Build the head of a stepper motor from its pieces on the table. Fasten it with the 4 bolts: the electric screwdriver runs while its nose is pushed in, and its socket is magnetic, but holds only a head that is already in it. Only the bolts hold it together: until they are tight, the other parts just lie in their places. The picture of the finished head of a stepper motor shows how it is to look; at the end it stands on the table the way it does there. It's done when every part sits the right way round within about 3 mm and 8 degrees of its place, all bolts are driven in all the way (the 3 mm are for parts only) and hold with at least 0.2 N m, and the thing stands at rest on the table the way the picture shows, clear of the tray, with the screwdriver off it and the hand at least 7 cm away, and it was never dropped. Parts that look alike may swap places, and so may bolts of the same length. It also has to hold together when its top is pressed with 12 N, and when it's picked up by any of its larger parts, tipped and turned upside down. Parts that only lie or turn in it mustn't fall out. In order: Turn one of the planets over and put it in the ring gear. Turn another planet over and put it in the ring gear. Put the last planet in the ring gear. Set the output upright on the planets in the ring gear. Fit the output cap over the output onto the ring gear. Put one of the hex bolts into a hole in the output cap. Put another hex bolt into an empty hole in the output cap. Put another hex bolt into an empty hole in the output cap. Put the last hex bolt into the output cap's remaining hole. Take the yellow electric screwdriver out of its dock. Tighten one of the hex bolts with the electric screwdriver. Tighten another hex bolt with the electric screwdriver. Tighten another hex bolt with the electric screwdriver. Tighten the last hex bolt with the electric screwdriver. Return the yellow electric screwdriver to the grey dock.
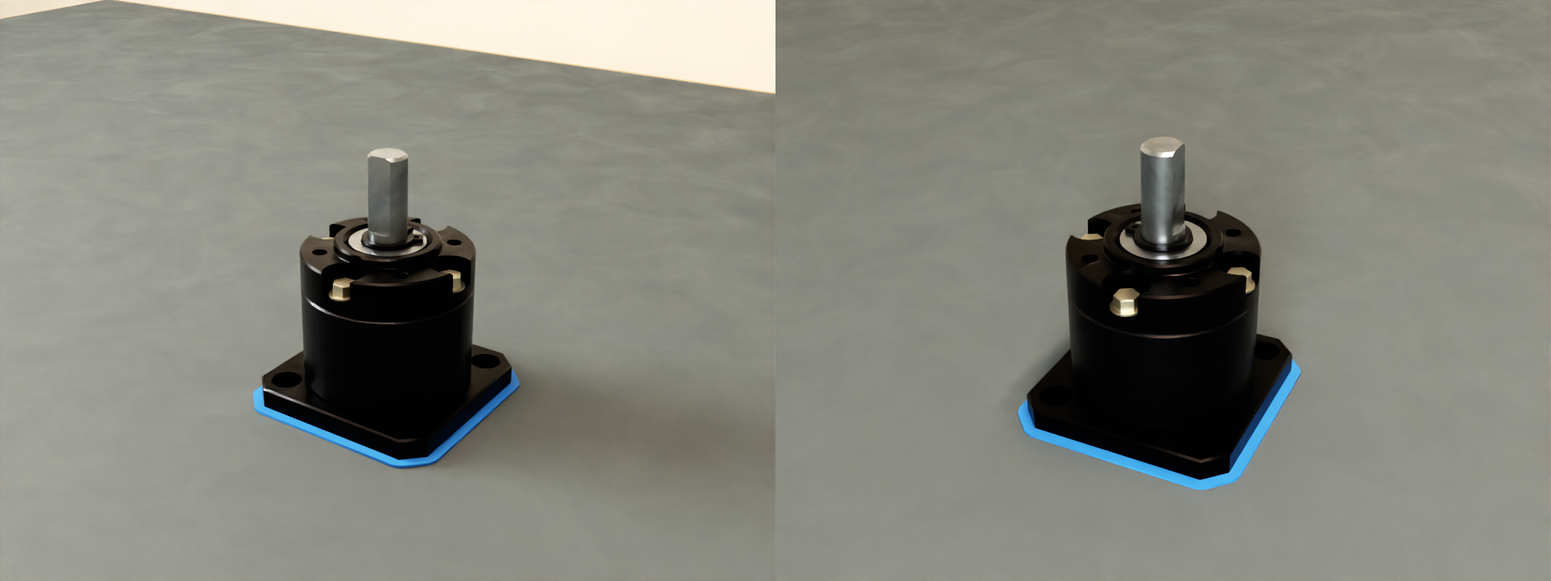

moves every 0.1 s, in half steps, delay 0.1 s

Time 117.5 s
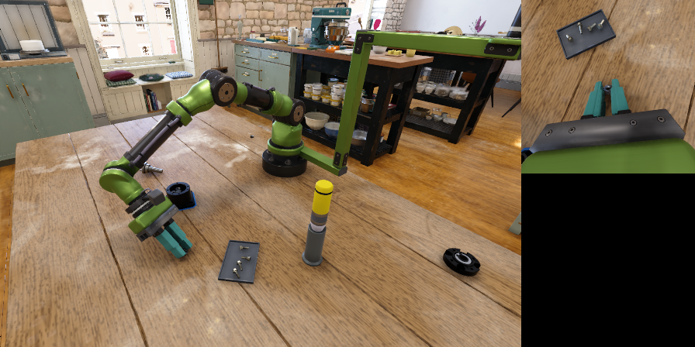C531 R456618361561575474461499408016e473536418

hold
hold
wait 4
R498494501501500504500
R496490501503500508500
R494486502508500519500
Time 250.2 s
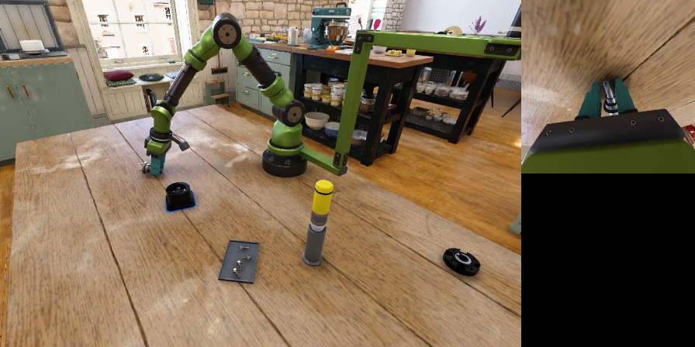C531 R408619455472596503492500400028e477507451

hold
hold
hold
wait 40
R502498499
R502490499500502500500
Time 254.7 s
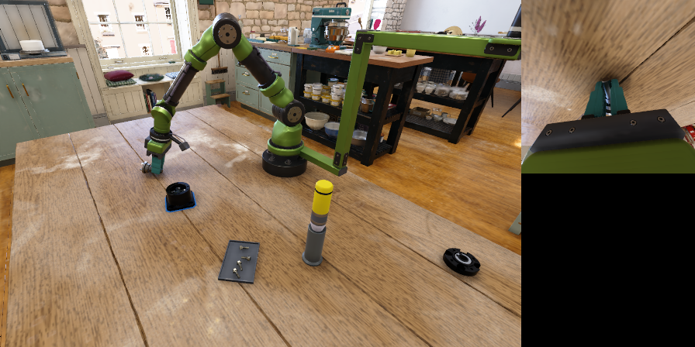C531 R408619455472596503492500400015e477507451

R499480498500504500500
R491464494499510498500
R483450487499518496500
R474444484497530490500
R468446479495542484500
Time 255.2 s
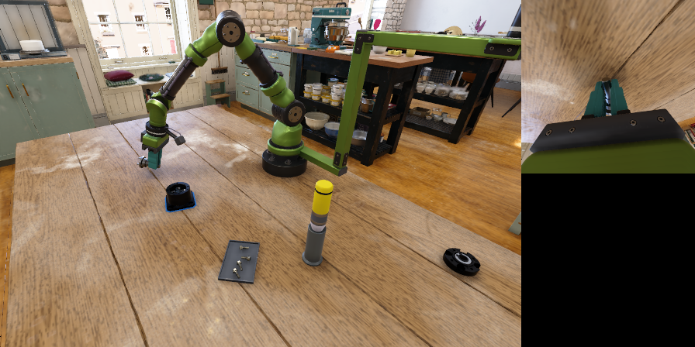C531 R406611453474596504484500401015e480505448

R470452475490550475500
R476462473485552469500
R486474473479548464500
R498484474473546463500
R508490474466542463500
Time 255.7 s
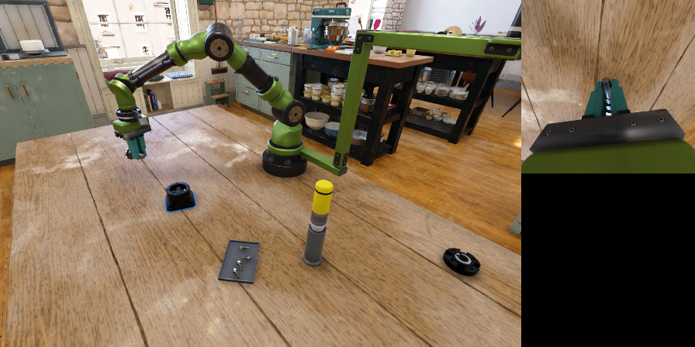C531 R399600447502600499443500418015e471514445

R514490475461540464500
R520492476457536464500
R522496476454534467500
R525500480451532469500
R527502483449530470500
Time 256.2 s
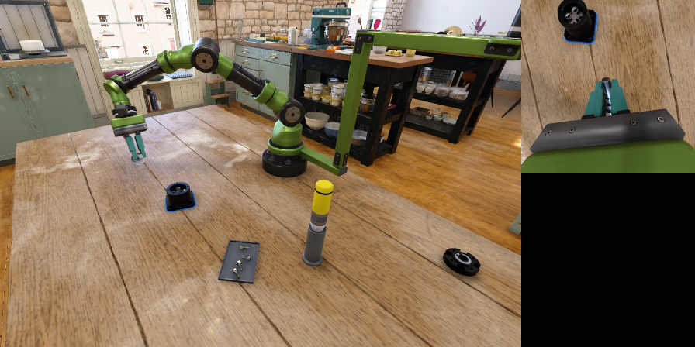C531 R403598440526589462418499442015e460523456

R528504484446530473500
R527506486444528477500
R526508488443526479500
R527508490444526484500
R525510494448524486500
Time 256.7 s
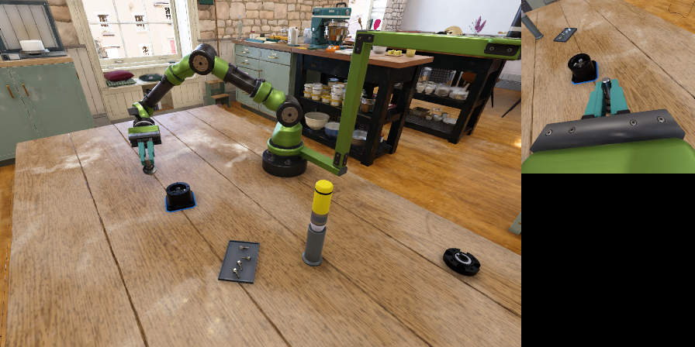C531 R411600436526543414404499471015e456528470

R519512496453518490500
R513514498466512495500
R509516499480508497500e489530515
R504514499490504497500
R502510499
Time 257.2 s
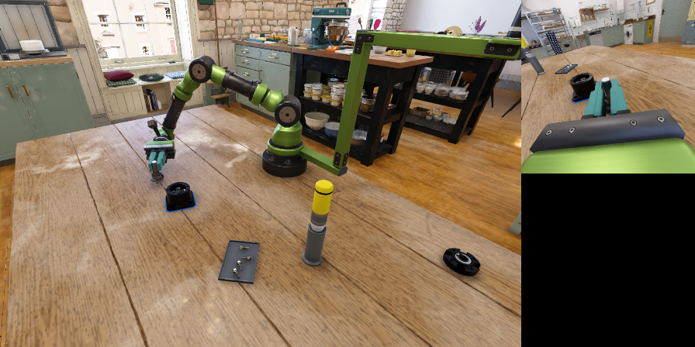C531 R416603434513506401401499487015e452537480

R500504500498500501500
hold
hold
hold
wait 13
R500500500502500499500
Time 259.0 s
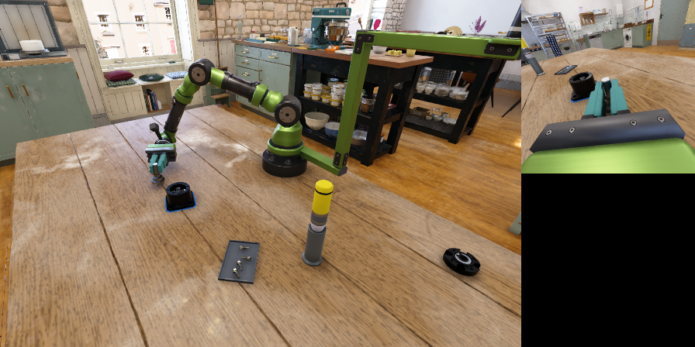C531 R416605434513505401401500487015e452538481

R500502500504500499500
R502504499507500503500
R500506500508500501500
R500506500507500500500
R500504500503500500500
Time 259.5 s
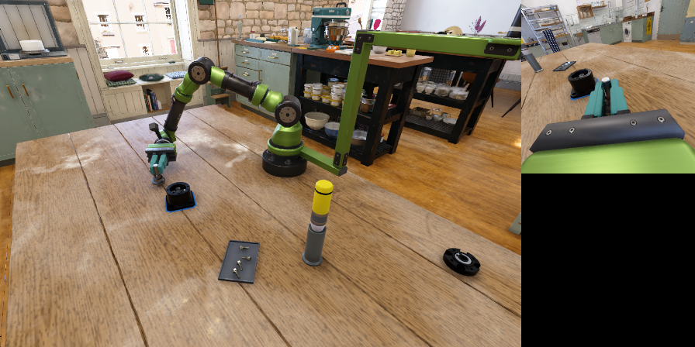C531 R416606434512510401401500488015e452537479

hold
R500502500
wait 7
R500502497500500500516
hold
hold
hold
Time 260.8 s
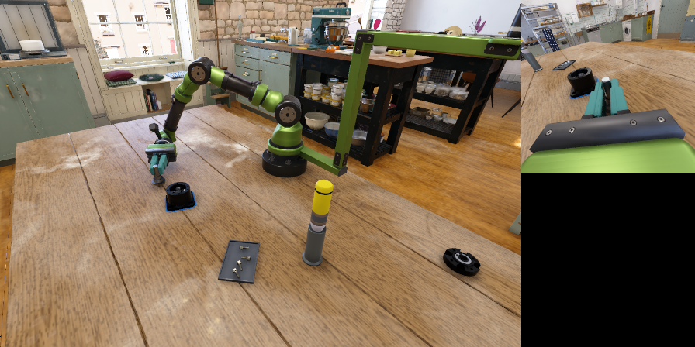C531 R416606434512510401401500488015e452537479

hold
hold
hold
R500498503501500502500
R500498503504500502500
R500500500511500502500
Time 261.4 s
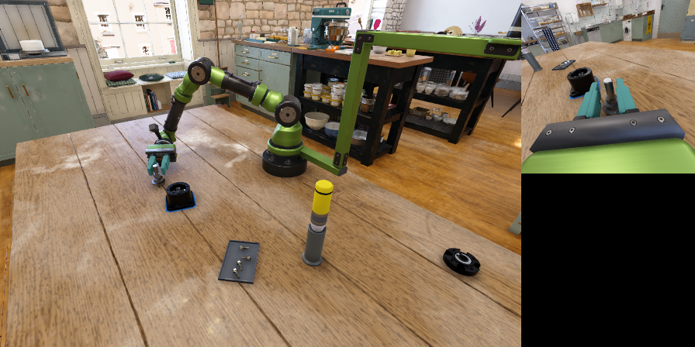C531 R416607434512511401401500487031e452537479

R502500499521500502500
R502500499535500504500
R500500500546500506500
R500500500555498507500
R500502500560496508500
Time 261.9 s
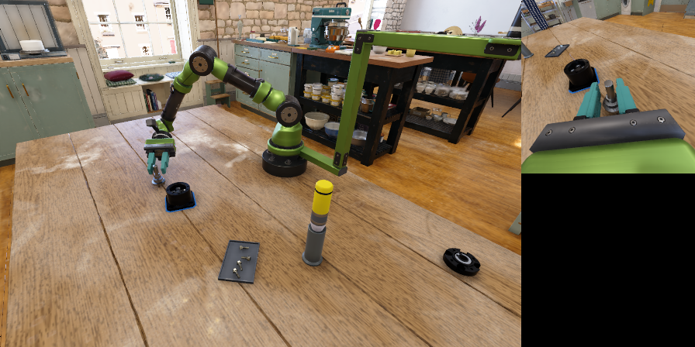C531 R416607434511537408401499487031e457526469

R500502503560492508500
R500502503559488509500
R500502503558484512500
R500502503557478513500
R500502503555474515500
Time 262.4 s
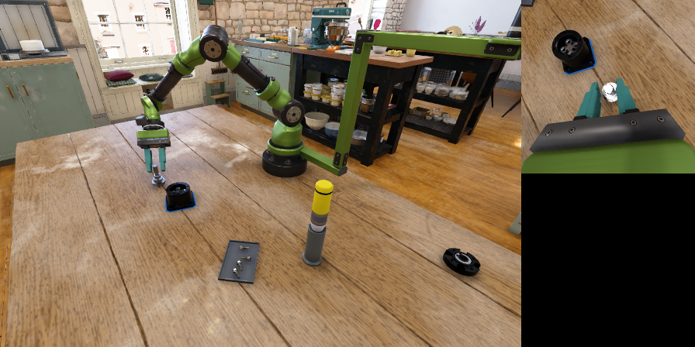C531 R416607435512581443402499478031e469514450

R500504503553474519500e541492434
R500504503548474519500
R501504502543476518500
R498502501531482515500
R498500501520488510500
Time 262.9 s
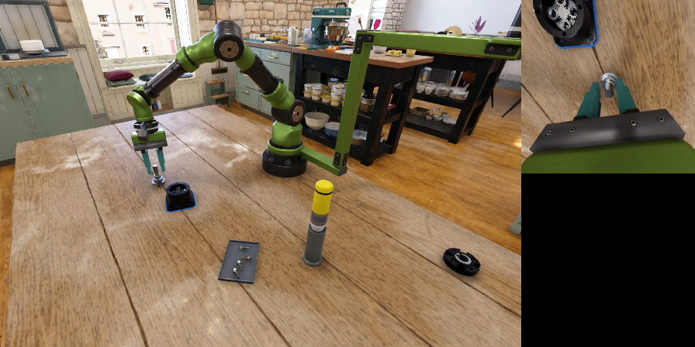C531 R416608435504599489411499455031e480512434

R500500500512494506500
hold
hold
hold
hold
hold
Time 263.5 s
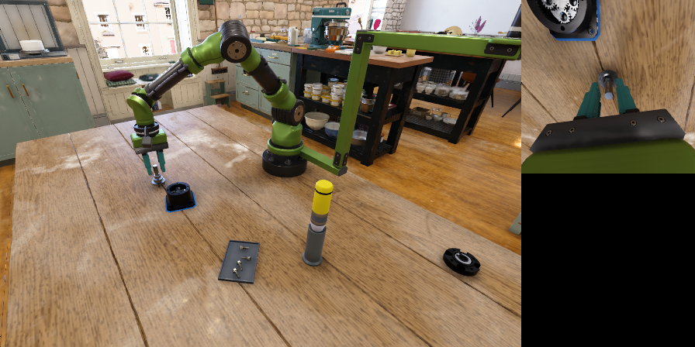C531 R416608435499600499413499450031e483512431

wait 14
R500500500500502500500
R500500500500506500500
R500500503500516500500
R500502503500528500500
R498502501500528500500
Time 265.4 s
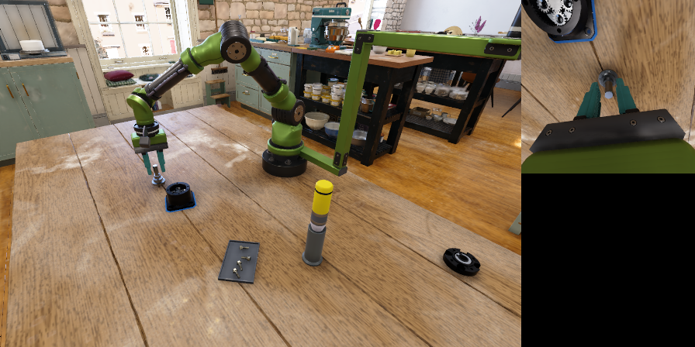C531 R416608436499600499409499458031e483512430

R500500500500516500500
R500500500500506500500
hold
R500500500
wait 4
R500500500500500500470
hold
hold
hold
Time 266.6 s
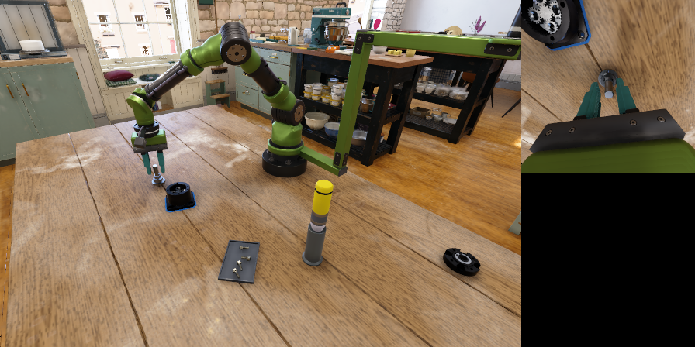C531 R416608436499600499405499468031e484513429

hold
hold
hold
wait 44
R500494500
R500486500
